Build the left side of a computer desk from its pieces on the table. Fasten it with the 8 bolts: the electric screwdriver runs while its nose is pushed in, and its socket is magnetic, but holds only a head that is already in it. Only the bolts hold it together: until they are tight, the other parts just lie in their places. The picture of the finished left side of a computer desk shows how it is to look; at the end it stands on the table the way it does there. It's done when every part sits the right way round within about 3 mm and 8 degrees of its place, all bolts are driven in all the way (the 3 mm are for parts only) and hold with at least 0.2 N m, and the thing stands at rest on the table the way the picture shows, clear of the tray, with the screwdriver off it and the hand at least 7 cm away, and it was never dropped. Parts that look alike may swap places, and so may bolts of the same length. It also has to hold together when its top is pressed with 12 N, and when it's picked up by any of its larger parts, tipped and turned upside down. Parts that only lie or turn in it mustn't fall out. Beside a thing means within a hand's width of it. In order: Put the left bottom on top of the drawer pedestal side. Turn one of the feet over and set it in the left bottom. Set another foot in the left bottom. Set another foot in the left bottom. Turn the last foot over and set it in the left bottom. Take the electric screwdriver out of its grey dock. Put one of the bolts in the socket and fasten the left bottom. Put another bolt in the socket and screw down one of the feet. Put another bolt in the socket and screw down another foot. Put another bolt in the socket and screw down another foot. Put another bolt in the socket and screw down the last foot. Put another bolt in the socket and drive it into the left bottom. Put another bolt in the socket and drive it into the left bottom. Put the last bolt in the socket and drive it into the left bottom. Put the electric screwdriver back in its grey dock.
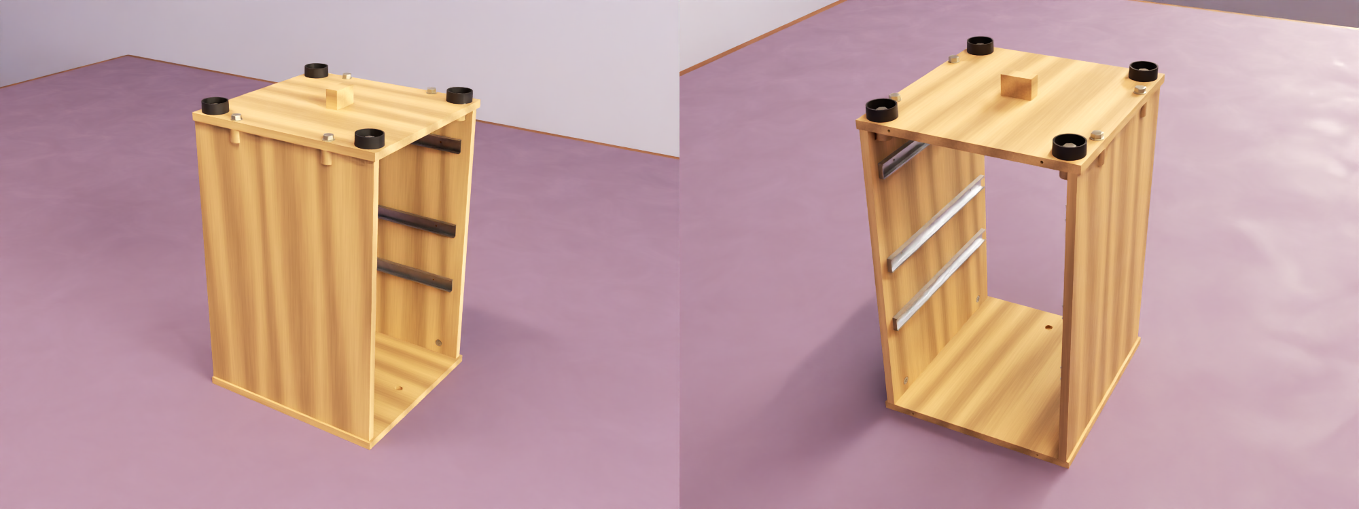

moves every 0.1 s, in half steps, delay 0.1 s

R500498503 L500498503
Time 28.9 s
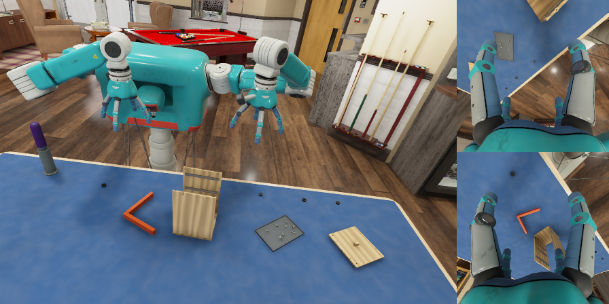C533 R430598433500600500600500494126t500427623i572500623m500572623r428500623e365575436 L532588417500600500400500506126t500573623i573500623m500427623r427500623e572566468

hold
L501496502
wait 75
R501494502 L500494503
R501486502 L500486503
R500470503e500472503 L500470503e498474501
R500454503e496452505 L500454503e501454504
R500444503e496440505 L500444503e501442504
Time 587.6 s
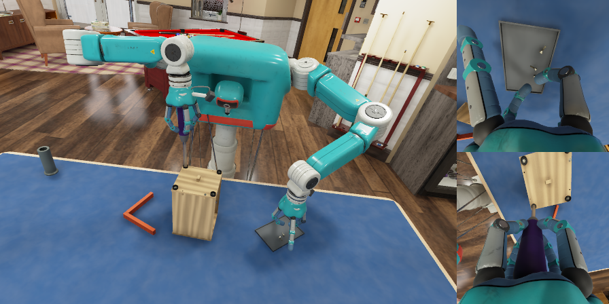C533 R478592415509599493409505458025t500481623i518500623m500519622r481500623e405549439 L567662391500600501600500492011t500512611i593500611m500488611r404500609e622577427

hold
hold
hold
hold
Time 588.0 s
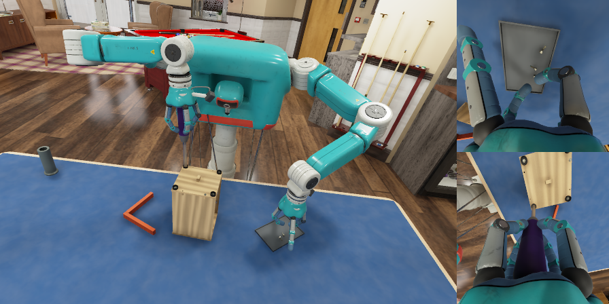C533 R478593415509599493409505458025t500481623i518500623m500519622r481500623e405549439 L567662391500600501600500492011t500512611i593500611m500488611r404500609e622577427

hold
hold
hold
hold
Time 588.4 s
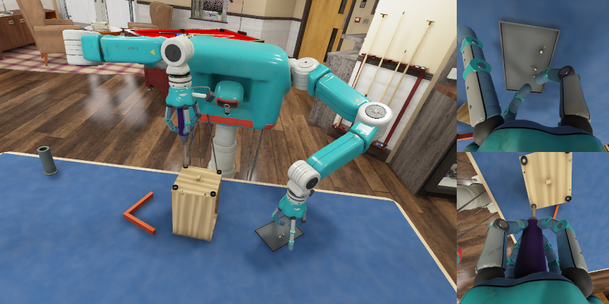C533 R478593415509599493409505458025t500481623i518500623m500519622r481500623e405549439 L567662391500600501600500492011t500512611i593500611m500488611r404500609e622577427

hold
hold
hold
hold
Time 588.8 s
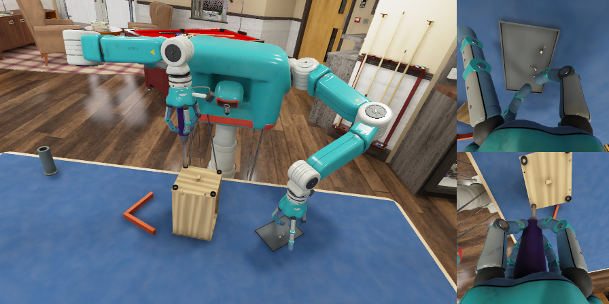C533 R478593415509599493409505458025t500481623i518500623m500519622r481500623e405549439 L567662391500600501600500492011t500512611i593500611m500488611r404500609e622577427

hold
hold
hold
hold
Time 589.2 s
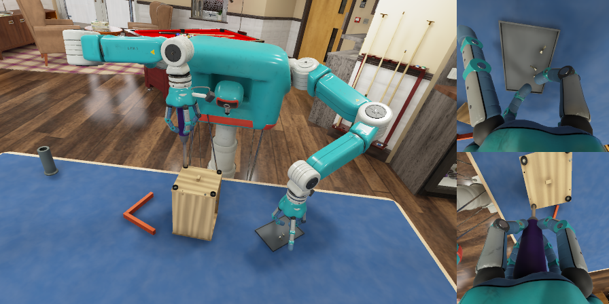C533 R478593415509599493409505458025t500481623i518500623m500519622r481500623e405549439 L567662391500600501600500492011t500512611i593500611m500488611r404500609e622577427

hold
hold
hold
hold
hold
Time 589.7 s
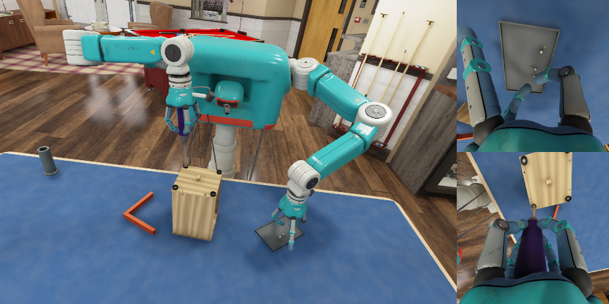C533 R478593415509599493409505458025t500481623i518500623m500519622r481500623e405549439 L567662391500600501600500492011t500512611i593500611m500488611r404500609e622577427

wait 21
R499512498
R500508497504500502500
R501504494507500503500
R497498492509500499500
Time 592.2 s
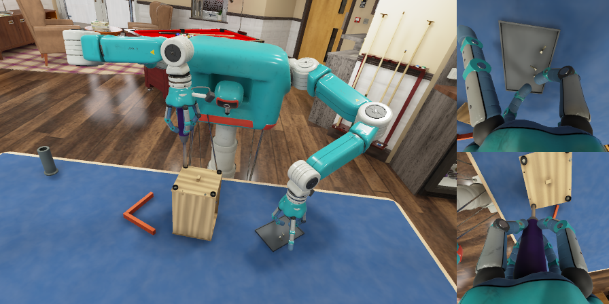C533 R478592415508600495409505458025t500481623i518500623m500519622r481500623e406549438 L567662391500600501600500492011t500512611i593500611m500488611r404500609e622577427

R485496489510500490500
R471500486512498482500
R464506487513498474500
R459510487513500466500
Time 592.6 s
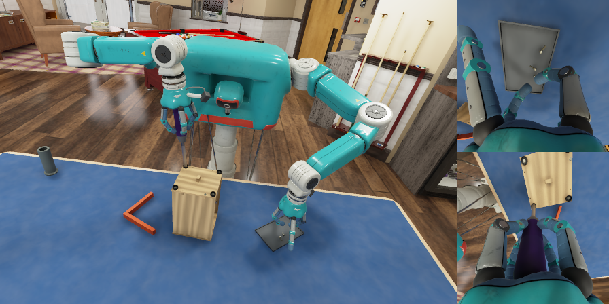C533 R475592412517598502411517458025t500481623i518500623m500519622r481500623e399553442 L567662391500600501600500492011t500512611i593500611m500488611r404500609e622577427

R456514490509500464500r530500481
R455516492507500465500e445536546
R465514495506500471500 Le497498500
R476510497503500480500e472522527
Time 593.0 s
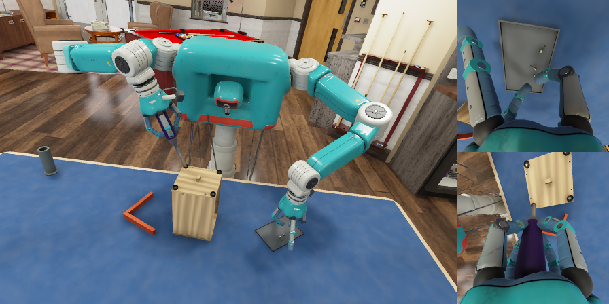C533 R466595410542591509418542460025t500481623i518500623m500519622r481500623e388560451 L567662391500600501600500492011t500512611i593500611m500488611r404500609e622578427

R486500500502500489500
R491494501
R497482500500498500500
R496468501497496500500
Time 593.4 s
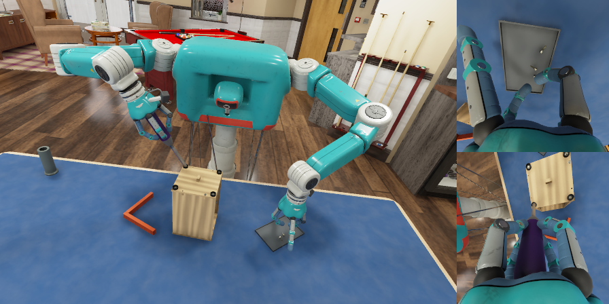C533 R463595410548587511421548461025t500481623i518500623m500519622r481500623e386561453 L567662391500600501600500492011t500512611i593500611m500488611r404500609e622577427

R496460501488484496500
R500456500478466493500
R516464498466448490500
R532476497456432487500
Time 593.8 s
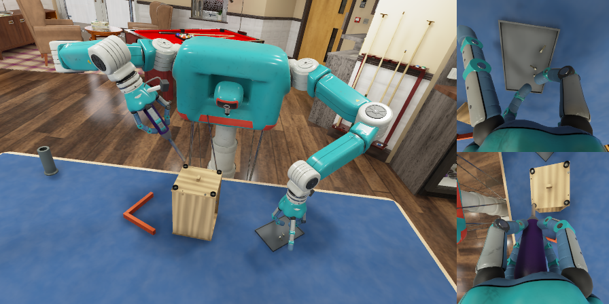C533 R463587409549587509432545442025t500481623i518500623m500519622r481500623e387560452 L567662391500600501600500492011t500512611i593500611m500488611r404500609e622577427

R544486496449424487500
R551492496446422487500
R554496496444422486500
R554496493442422487500
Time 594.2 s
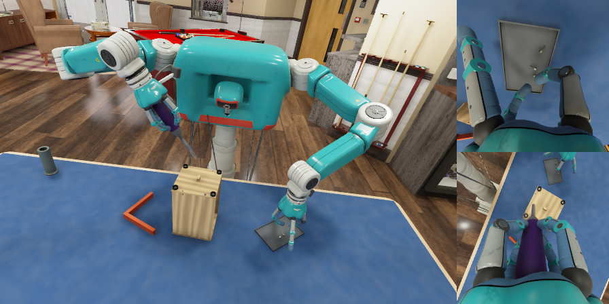C533 R473585408554584506481519404025t500481623i518500623m500519622r481500623e392566446 L567662391500600501600500492011t500512611i593500611m500488611r404500609e622577427

R554494493443424489500e530518476
R554494493441426490500
R554496493439426490500
R554498493437426491500
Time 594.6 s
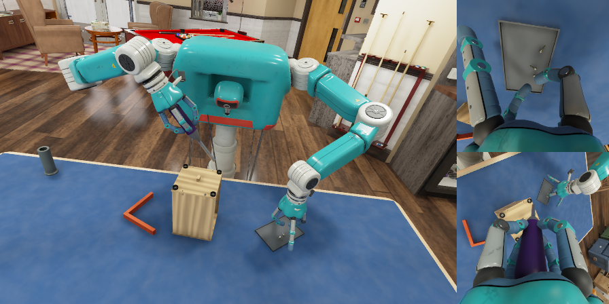C533 R485585406559581501536475410025t500481623i518500623m500519622r481500623e399570441 L567662391500600501600500492011t500512611i593500611m500488611r404500609e622577427

R553500495437426493500
R550504494437428493500
R547512494437430493500
R544524496435430495500
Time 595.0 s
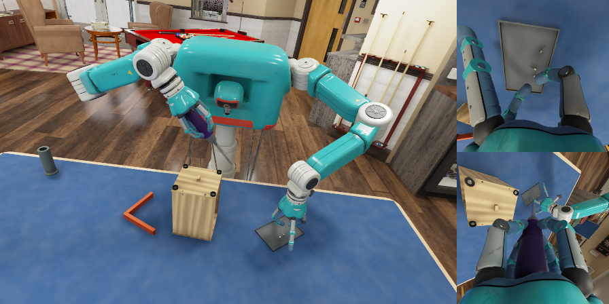C533 R497587403564577498571441461025t500481623i518500623m500519622r481500623e407576438 L567662391500600501600500492011t500512611i593500611m500488611r404500609e622577427

R541530496433430496500e520528498
R540534494432430497500
R538532495432434497500
R535534497436438499500
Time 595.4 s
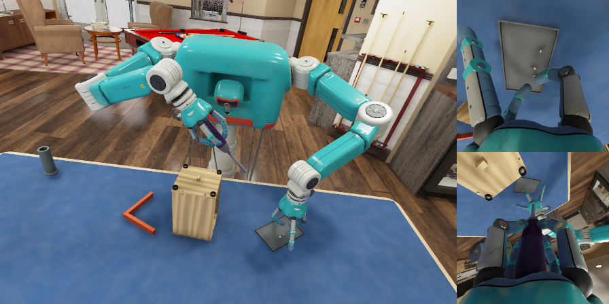C533 R506594402568573494571437531025t500481623i518500623m500519622r481500623e411583437 L567662391500600501600500492011t500512611i593500611m500488611r404500609e622577427

R529522499446452499500
R520514501463468499500
R511506505480482499500
Rt500519490
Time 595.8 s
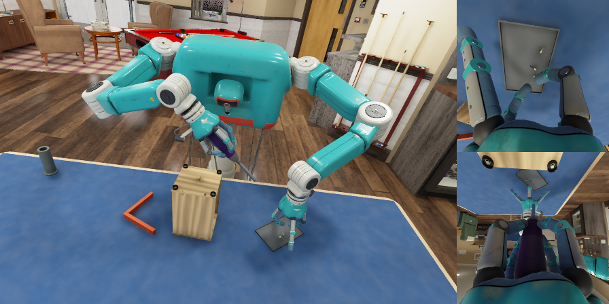C533 R511599401570571492555453569025t500481623i518500623m500519622r481500623e414586437 L567662391500600501600500492011t500512611i593500611m500488611r404500609e622577427

hold
R498494501500500500500
hold
hold
hold
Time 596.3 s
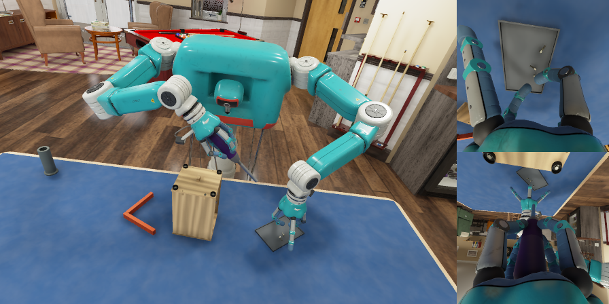C533 R512599401571570492553455572025t500481623i518500623m500519622r481500623e414586437 L567662391500600501600500492011t500512611i593500611m500488611r404500609e622577427

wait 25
Rm499473483
hold
hold
hold
hold
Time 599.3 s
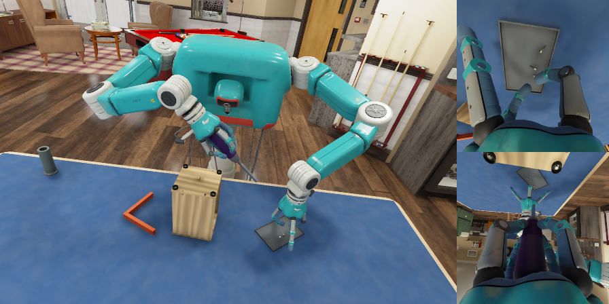C533 R512599401571570492553455572025t500481623i518500623m500519622r481500623e414586437 L567662391500600501600500492011t500512611i593500611m500488611r404500609e622577427

hold
Rm499473483
Rm499473483
Rm499473483
Rm499473483
Rm499473483
Rm499473483
Rm499473483
Rm499473483 L501500502
Rm499473483 L501508502
Rm499473483 L501520502
Rm499473483 L501534502499502498500
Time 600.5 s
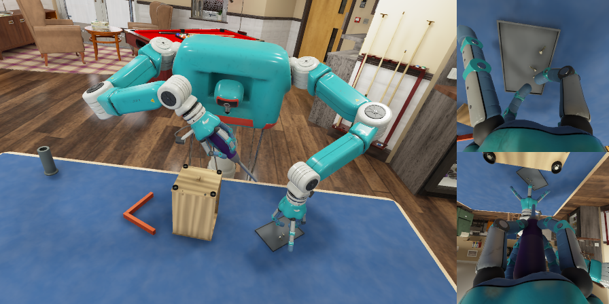C533 R512599401571570492553455572025t500481623i518500623m500519622r481500623e414586437 L567665391500600501600500492011t500512611i593500611m500488611r404500609e621578427

Rm499473483 L502542503
Rm499473483 L502538503498502501500
Rm499473483 L501528502
Rm499473483 L501518502
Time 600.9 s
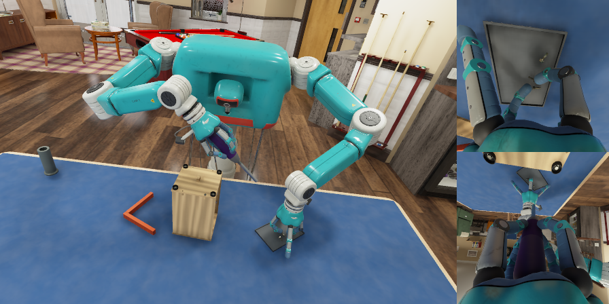C533 R512599401571570492553455572025t500481623i518500623m500519622r481500623e414586437 L568673391500600500600500491011t500512611i593500611m500488611r404500609e619583427

Rm499473483 L501510502
Rm499473483
Rm499473483
Rm499473483 Lm500499500
Rm499473483
R501496502m499473483 Lt500501501
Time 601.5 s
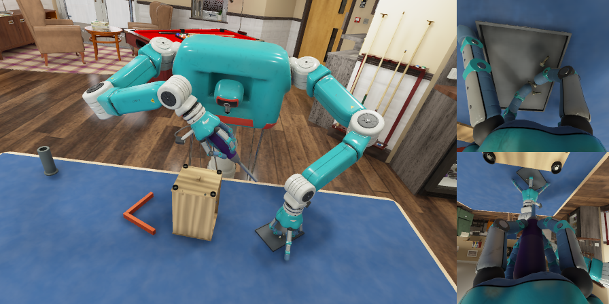C533 R512599401571570492553455572025t500481623i518500623m500519622r481500623e414586437 L568675391500600500600500490011t500512611i593500611m500488610r404500609e619584427

Rm499473483 Lm500499501
Rm499473483
Rm499473483
Rm499473483 Lt500496501m500504501
Rm499473483
Rm499473483 Lt500496500m500505500
Rm499473483 Lt500495500m500505500
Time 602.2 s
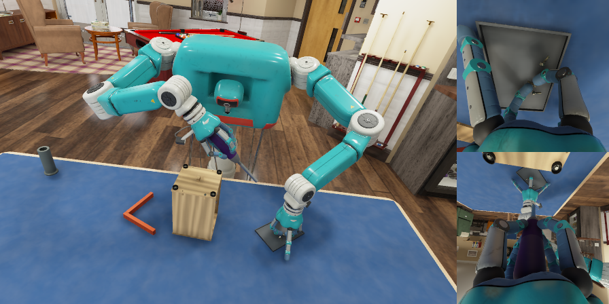C533 R512599401571570492553455572025t500481623i518500623m500519622r481500623e414586437 L568674391500600500600500490004t500509611i593500611m500491611r404500609e619584427

Rm499473483 Lt500495500m500505500
Rm499473483 Lm500504501
Rm499473483 Lt500500499i502500498m500502498
Rm499473483 Lt500498497i499500500m500505495r504500504
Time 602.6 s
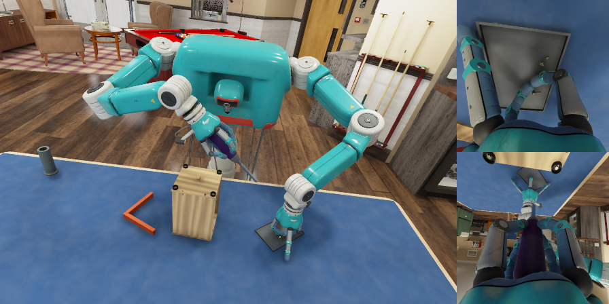C533 R512599401571570492553455572025t500481623i518500623m500519622r481500623e414586437 L568674391500600500600500490000t500505611i594500611m500494612r404500609e619584427

Rm499473483 Li497500502r505500504
Rm499473483 Lt500496498i497500503m500505497r505500504
Rm499473483 Li497500502r505500504
Rm499473483 Lr505500504
